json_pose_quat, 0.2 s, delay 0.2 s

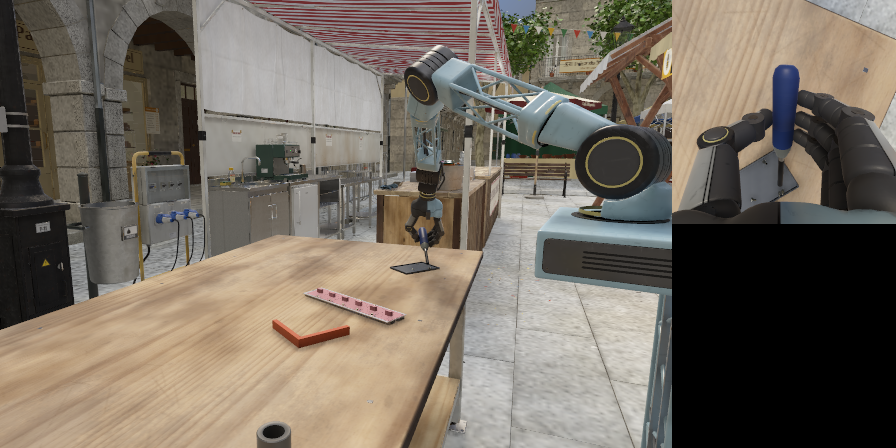R 669 -604 845, 18 -36 -92, -89 -45 0, 25, tips 0 -25 175, 30 23 178, 0 23 177, -30 23 177. Base. Camera 82 1012 1177, 51 -84 -16, -86 -52 0
{"arm": {"position": [0.669, -0.604, 0.845], "rotation": [0.107, 0.834, -0.512, 0.173], "gripper": 0.025, "thumb": [0.000, -0.025, 0.175], "index": [0.030, 0.023, 0.178], "middle": [0.000, 0.023, 0.177], "ring": [-0.030, 0.023, 0.177]}, "base": [0.000, 0.000, 0.000]}

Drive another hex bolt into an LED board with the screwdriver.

{"arm": {"position": [0.660, -0.595, 0.842], "rotation": [0.105, 0.829, -0.523, 0.167], "gripper": 0.010, "thumb": [0.000, -0.001, 0.166], "index": [0.030, 0.011, 0.175], "middle": [0.000, 0.009, 0.172], "ring": [-0.030, 0.010, 0.172]}}
